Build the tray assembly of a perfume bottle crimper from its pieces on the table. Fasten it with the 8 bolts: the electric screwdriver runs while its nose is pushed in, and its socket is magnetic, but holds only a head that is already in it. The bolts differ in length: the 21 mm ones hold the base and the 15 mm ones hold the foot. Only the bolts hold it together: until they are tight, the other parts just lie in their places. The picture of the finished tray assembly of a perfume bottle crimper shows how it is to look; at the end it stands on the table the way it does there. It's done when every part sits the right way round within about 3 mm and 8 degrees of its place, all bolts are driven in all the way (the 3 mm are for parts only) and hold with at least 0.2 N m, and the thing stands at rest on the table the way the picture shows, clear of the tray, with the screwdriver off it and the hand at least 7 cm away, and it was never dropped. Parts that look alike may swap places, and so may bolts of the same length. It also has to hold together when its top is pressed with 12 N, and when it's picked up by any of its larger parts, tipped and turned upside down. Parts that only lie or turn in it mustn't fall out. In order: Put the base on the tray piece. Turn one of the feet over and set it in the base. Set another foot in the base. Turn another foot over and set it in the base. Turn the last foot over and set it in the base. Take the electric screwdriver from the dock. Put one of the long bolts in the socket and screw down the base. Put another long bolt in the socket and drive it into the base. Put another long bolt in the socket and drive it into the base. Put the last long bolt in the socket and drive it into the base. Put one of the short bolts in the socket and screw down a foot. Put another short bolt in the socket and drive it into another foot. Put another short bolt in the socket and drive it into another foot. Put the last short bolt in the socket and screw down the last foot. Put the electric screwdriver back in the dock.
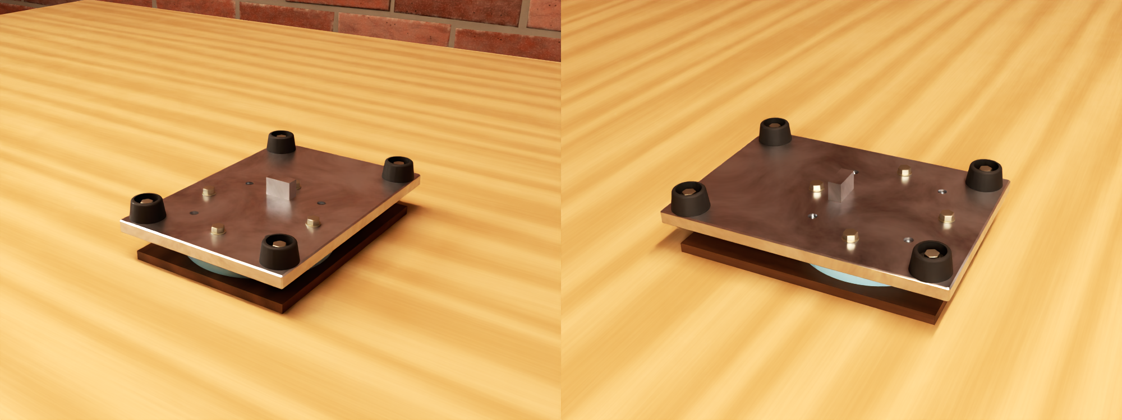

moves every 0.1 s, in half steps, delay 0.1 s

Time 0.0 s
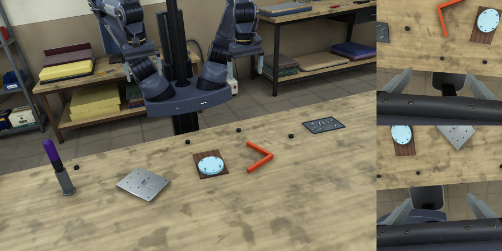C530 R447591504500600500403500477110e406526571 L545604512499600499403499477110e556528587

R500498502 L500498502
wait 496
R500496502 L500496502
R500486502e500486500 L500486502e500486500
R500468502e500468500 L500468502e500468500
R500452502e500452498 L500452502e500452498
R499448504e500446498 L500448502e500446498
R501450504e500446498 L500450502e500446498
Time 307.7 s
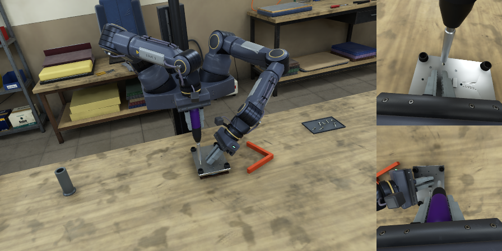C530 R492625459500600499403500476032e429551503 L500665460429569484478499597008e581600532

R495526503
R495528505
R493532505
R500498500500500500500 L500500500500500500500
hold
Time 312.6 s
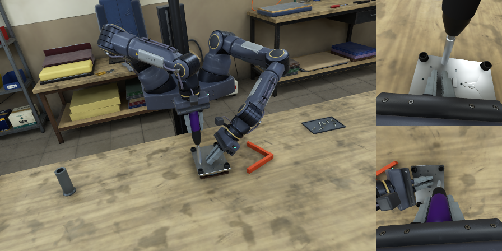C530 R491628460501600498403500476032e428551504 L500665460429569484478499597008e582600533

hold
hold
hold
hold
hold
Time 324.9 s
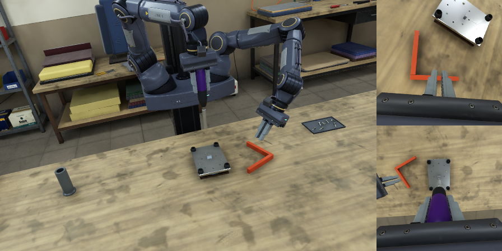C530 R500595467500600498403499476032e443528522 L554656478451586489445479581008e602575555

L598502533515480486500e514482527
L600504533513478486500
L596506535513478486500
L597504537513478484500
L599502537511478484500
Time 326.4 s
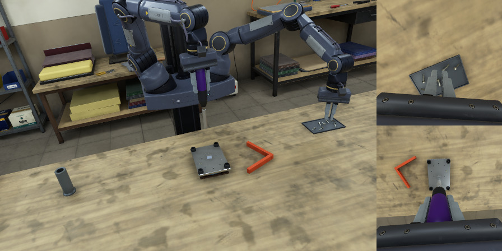C530 R500595468500600498403499476032e443528522 L631659506493600498404494526008e608565572

L536524512501490492500
L515520505
L506512503
hold
hold
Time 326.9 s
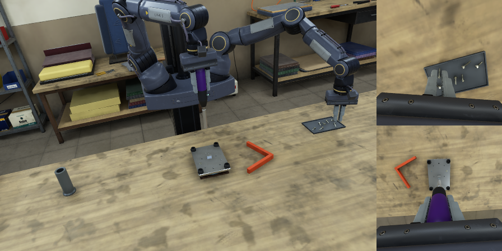C530 R500595468500600498403499476032e443528522 L641664509499600499402499519008e609569571

hold
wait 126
L498500502
L498504502
L497506504500498500500
L497508506
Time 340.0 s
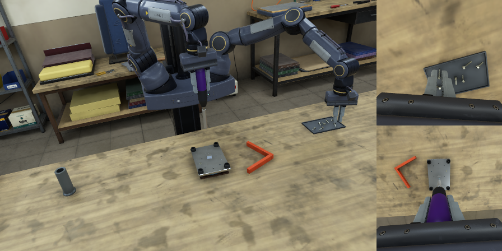C530 R500595468500600498403499476032e443528522 L641666509499600499402499519008e609570571

L497508508
L497508508
L499508508
L497510506
L497508504
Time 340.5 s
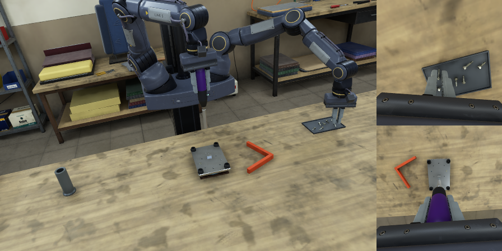C530 R500595468500600498403499476032e443528522 L640668511498600499402499518008e609570571

L497508504500498500500
L499508504
L499510504
L497510504
L498508502
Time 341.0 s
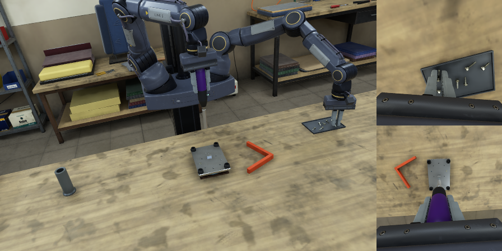C530 R500595468500600498403499476032e443528522 L640671511498600499401498517008e610572571

L498508502
L498506502
L498498502
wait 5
L498498502500500500492
hold
hold
hold
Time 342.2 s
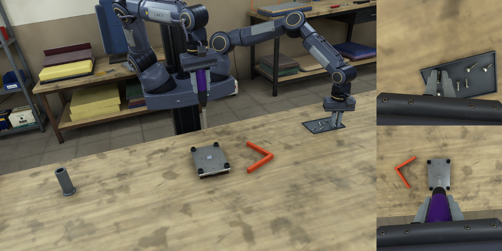C530 R500595468500600498403499476032e443528522 L640673511498600499401498517008e610573571

hold
hold
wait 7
L498494502
L498488502
L492480501500498500500
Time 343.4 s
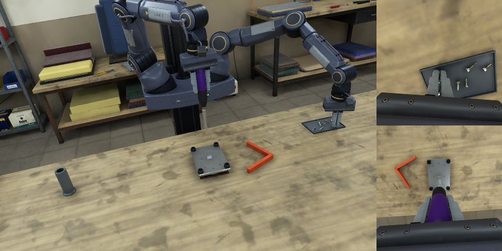C530 R500595468500600498403499476032e443528522 L640672512498600499401498517003e610573571

L482472497501494504500
L468470495502488511500
L453470492502482514500
L441476492505478519500
L433482489506474523500
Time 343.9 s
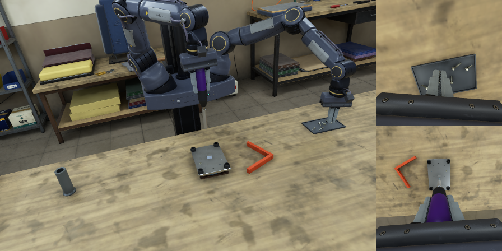C530 R500595468500600498403499476032e443528522 L633666510491600500401491507003e609569571

L431486486508472526500
L429486488508472526500
L429488490510472526500
L429488490512472524500
L425488487514472525500e500516488
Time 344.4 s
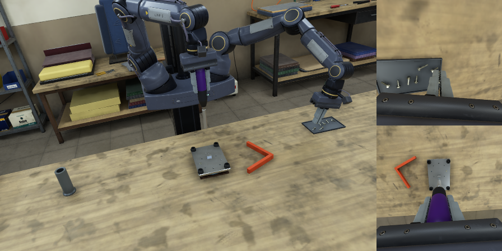C530 R500595468500600498403499476032e443528522 L613662506466594503408467477003e607569568

L425486489514474525500
L428488492514476525500
L425486489516476523500
L425484489518474523500
L427484489518476523500
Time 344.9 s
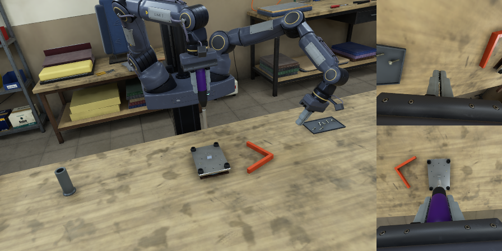C530 R500595468500600498403499476032e443528522 L595659503447585506423455454003e607571565

L429482490520476524500
L427480487520478524500
L429480488520480524500
L429482486522480524500
L429484486525480522500e495526483
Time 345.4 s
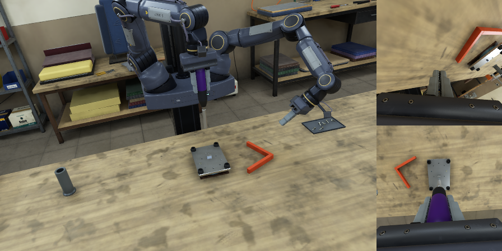C530 R500595468500600498403499476032e443528522 L576655499429570508446452431003e606574561

L429486488525482522500
R501496504 L429484490525482522500
R507496509 L431482490527484523500
R517498519 L433482490527484523500
R533498530 L431484490527486523500
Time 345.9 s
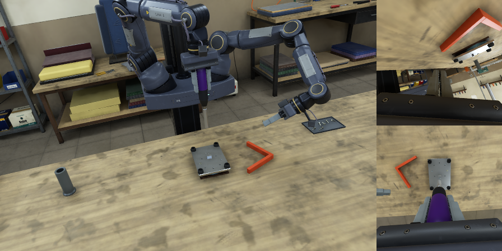C530 R501595469500600498403499476032e444528522 L558650496415552510467462413003e604579557

R548498541 L427482489528488523500
R559498549 L427482489530488523500
R562496553 L431482490531488522500
R562494553 L435482489529490521500
R561496549 L439482488527492521500e487534480
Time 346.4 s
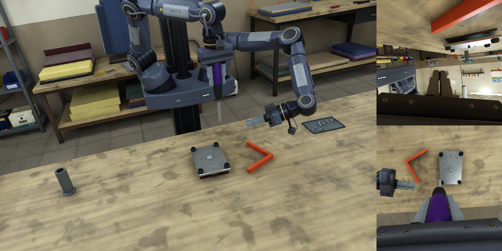C530 R516595480499600498403499476032e451527525 L539646492405530510484483403003e601585551

R556498542e540512505 L443484490525494519500
R545498532 L452486494522496516500
R528498523 L466490496514498511500
R516496515 L482490497507498505500
L492496501
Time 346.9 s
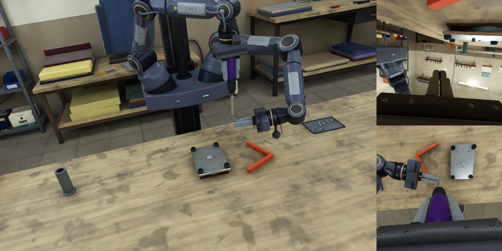C530 R528595489499600498403499476032e460529527 L528643490402515511489500401003e598591547

hold
L498498502500500500500
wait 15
R497502504
R497508504
R495516503
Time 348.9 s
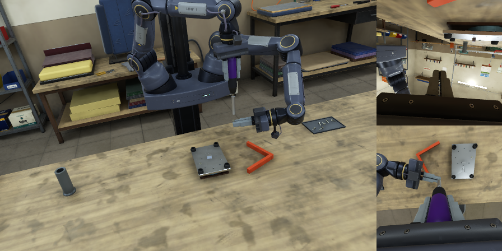C530 R528596489499600498403499476032e460529527 L527642490402514511489500401003e598591547

R493522505
R493524507
R493522505
R495518503
R497514504
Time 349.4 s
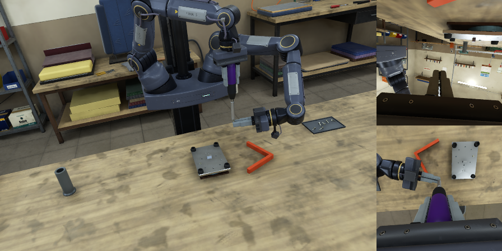C530 R528602490499600498403499476032e460529526 L527642490402514511489500401003e598591547

R499512504
R499512504
R499510504
R498510502
hold
